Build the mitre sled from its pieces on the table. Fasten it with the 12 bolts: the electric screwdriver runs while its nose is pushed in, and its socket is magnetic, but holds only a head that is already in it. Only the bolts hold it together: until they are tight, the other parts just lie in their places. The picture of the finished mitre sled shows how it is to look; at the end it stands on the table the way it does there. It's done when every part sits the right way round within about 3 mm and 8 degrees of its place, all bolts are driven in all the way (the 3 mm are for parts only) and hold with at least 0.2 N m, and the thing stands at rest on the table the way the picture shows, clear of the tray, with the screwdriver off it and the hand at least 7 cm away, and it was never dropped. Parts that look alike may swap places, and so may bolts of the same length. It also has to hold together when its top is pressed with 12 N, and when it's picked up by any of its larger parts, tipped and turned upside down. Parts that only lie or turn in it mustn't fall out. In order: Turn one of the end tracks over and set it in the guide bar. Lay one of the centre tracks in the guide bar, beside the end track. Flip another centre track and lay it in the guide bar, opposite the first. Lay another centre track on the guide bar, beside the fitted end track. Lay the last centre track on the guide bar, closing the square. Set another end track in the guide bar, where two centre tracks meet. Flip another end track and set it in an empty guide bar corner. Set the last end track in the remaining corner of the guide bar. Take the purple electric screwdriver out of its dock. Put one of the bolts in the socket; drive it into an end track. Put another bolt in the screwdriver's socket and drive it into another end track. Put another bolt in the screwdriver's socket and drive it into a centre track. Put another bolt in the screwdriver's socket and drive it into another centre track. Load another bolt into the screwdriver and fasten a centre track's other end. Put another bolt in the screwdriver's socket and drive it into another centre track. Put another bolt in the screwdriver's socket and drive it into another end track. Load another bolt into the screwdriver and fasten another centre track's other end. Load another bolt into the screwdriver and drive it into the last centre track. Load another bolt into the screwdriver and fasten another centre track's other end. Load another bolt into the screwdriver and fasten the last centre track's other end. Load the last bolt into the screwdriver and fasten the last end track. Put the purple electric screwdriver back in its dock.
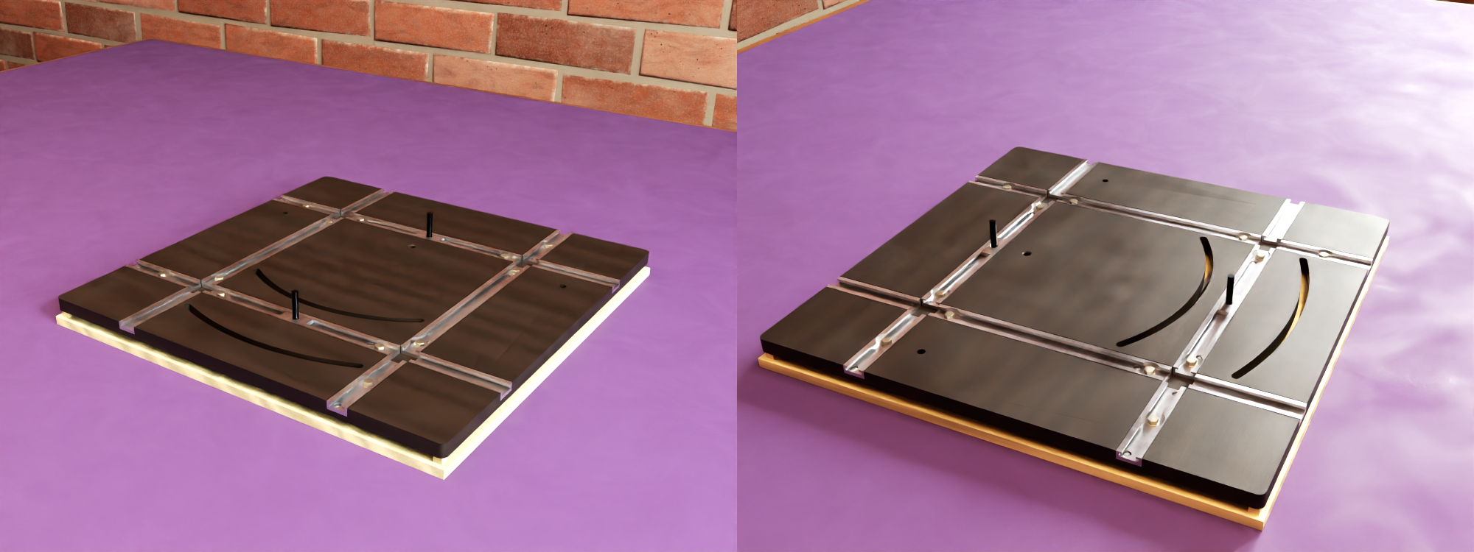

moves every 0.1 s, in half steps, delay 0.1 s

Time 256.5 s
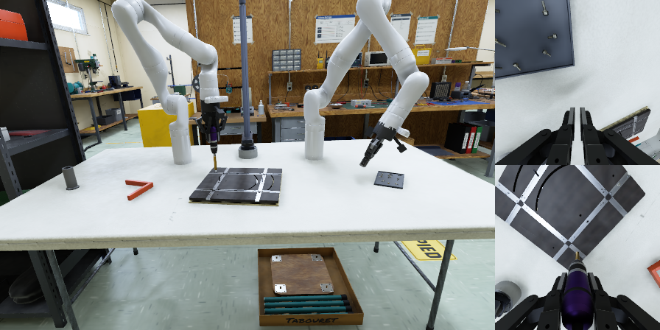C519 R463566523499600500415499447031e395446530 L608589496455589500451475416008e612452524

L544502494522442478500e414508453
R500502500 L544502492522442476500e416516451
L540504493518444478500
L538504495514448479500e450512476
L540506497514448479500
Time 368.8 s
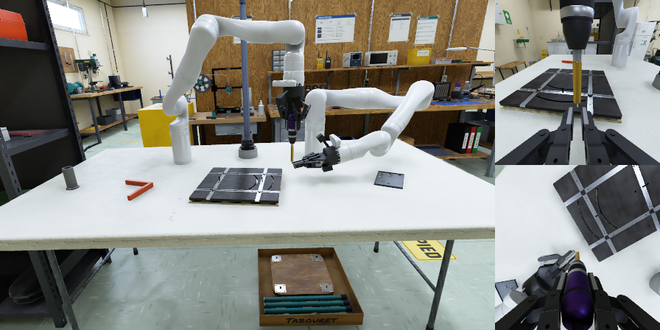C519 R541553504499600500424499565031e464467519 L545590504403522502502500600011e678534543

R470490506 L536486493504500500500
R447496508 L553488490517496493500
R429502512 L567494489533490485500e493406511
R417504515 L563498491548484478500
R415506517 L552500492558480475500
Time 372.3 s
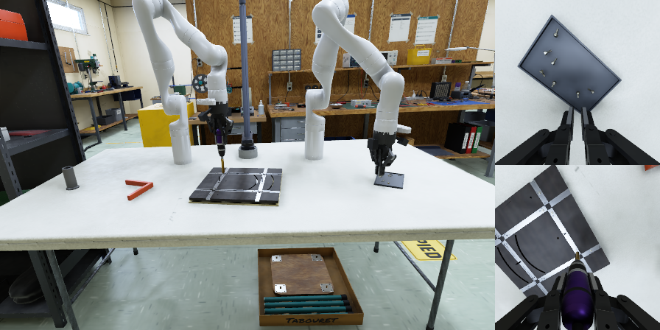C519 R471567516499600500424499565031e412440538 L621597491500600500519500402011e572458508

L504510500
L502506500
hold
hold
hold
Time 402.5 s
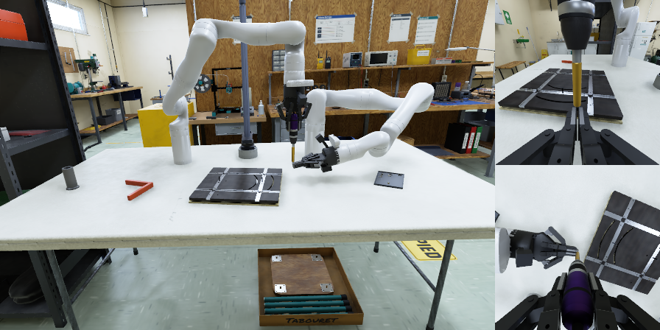C519 R541553504499600500402499481031e463472514 L544591504403522502502500600001e678536543

R500502500
hold
hold
hold
R502502500
R500504500
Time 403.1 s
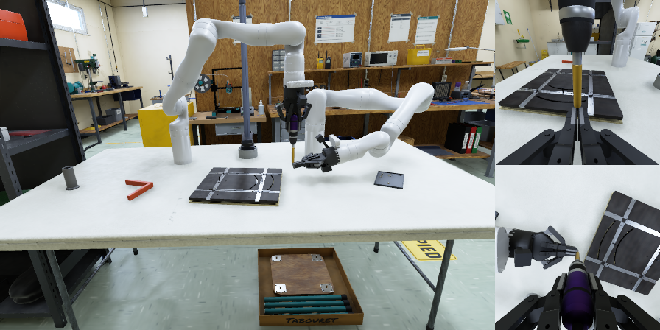C519 R541554504499600500402499481031e463472514 L544591504402522502502499600001e678536543

R500504500
hold
R500500500
R500496500
R500496500500512500500
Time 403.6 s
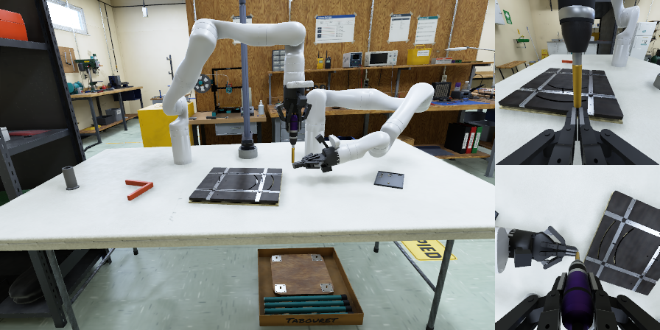C519 R541554504499600500402499481031e463472513 L544591504403522502502499600001e678536543

R500496500500528500500
R500500500500526500500
R500504500
R500506500
hold
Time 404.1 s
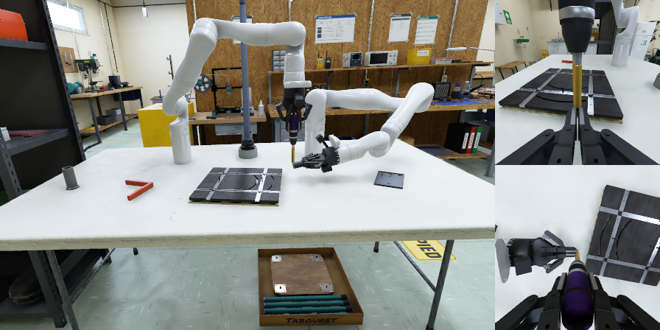C519 R541554504499600500400499495031e463471514 L544591504403522502502499600002e678536543

R500500500500500500500
R500496500
R500494500500512500500
R500496500500526500500
R500500500498524500500
R500504500
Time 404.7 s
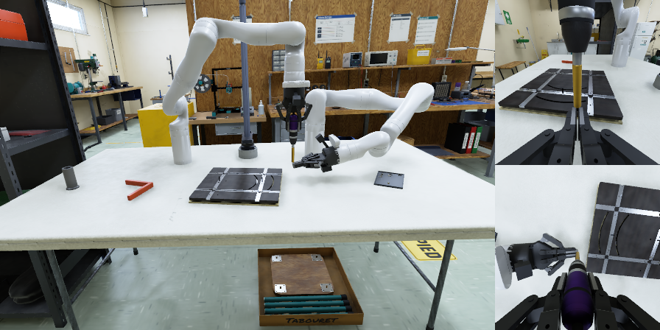C519 R541554504499600500400499507031e464471515 L544590504403522502502499600002e678536543

R500506500500502500500
hold
R500500500
R500496500
R500494500500512500500
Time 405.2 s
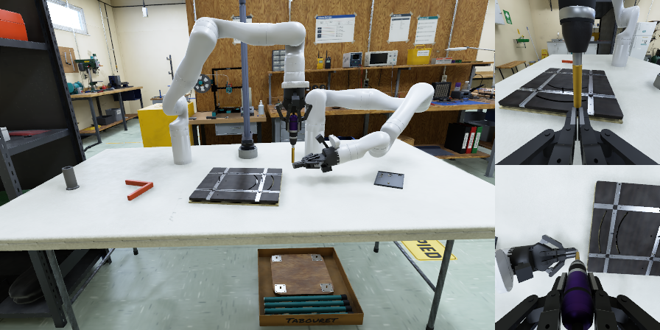C519 R541554504499600500400499510031e464470515 L544591504403522502502499600002e678536543

R500496500500528500500
R500500500500526500500
R500504500
R500506500
hold
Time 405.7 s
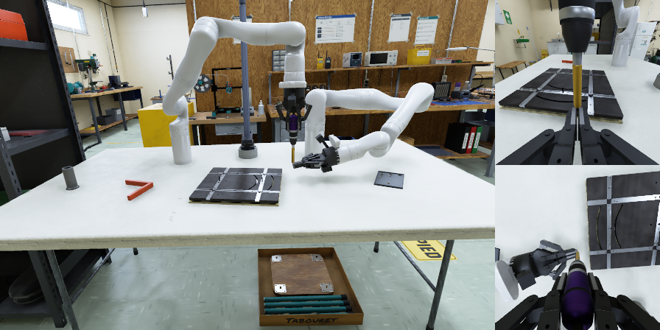C519 R541554504499600500403499524031e464470516 L544591504403522502502499600001e678536543

R500502500500500500500
R500500500
R500498500
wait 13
L500500500500500500505
hold
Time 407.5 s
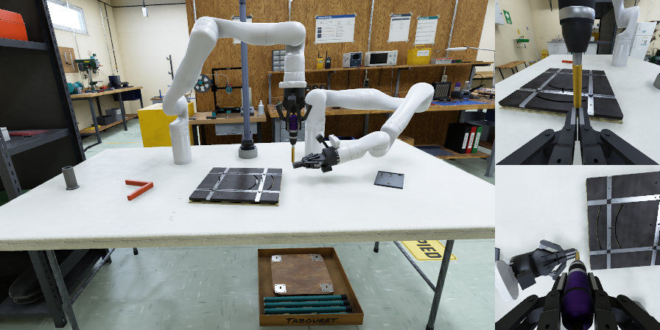C519 R541554504499600500403499524031e464470516 L544591504403522502502499600001e678536543

hold
R500490500 L508500499
R500482500 L516496499
R492478503 L526492498
R478484506 L530488496
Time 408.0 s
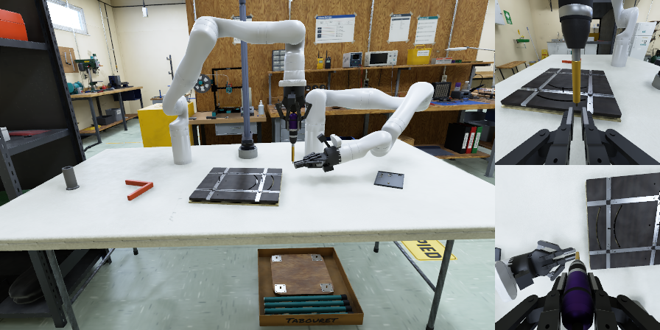C519 R541552503499600500403499524031e464469517 L546590504403522502502499600011e679535544

R457494510e454474496 L546488492504500496503
R433500515 L567492489509498489500
R416506523 L587496485520492476500
R410506523 L593500484533488459495
R407508522 L597502484540482449500
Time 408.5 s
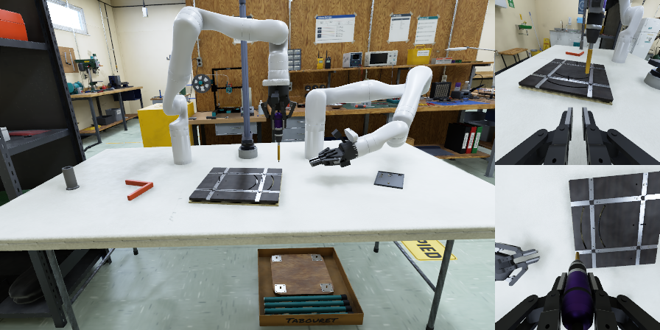C519 R525552508499600499403500524031e450461517 L563588501406534501497489599014e679520551

R404506524 L597504482542476444500
R402506524 L599506484539474443504
R406508524e422466526 L597504484536470443515
R409510521 L595504482532466445500
R415508521 L591502483526466448485
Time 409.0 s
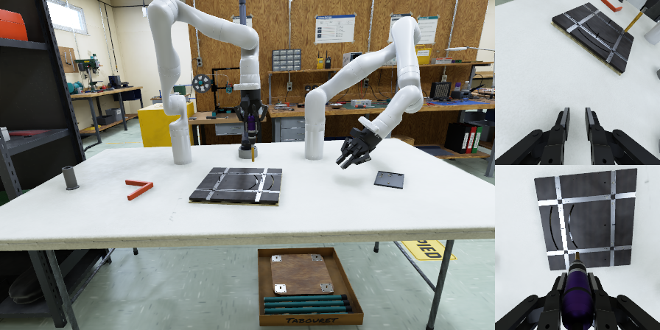C519 R500555514500600499403500524031e428449523 L589589497434575501461465585022e658474548

R419510519 L587502485520466450500
R425512518 L583502487518466452500
R439516515 L575504488515468457500
R457522512 L569508486509468459500
R464526507 L567510491509470459500
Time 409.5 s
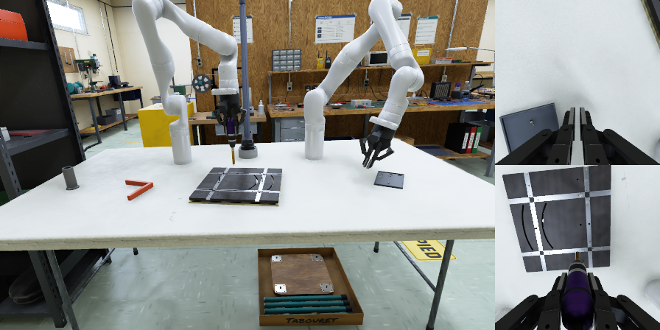C519 R481559519500600500403500524031e413443533 L611590493469595500424476561007e632453542

R472526506 L567516491507470461500
R486524503 L569528488503470464500
R496522502 L556536493502478470500
R498516500 L534532495501490482500
R500508500 L516526499
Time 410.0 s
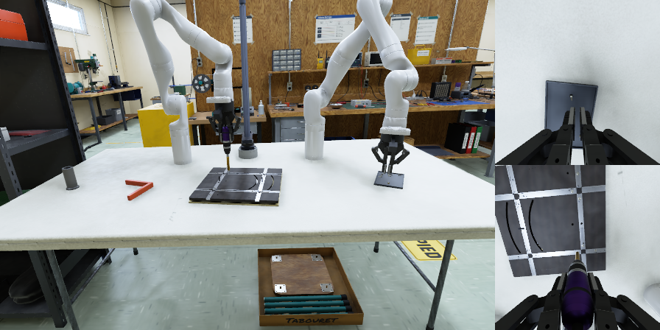C519 R476566520499600500403499524031e411443532 L627596490498600500408498539007e618449533

R502502500 L508518499500500498500
L502512500
L502506500
L500504502
hold
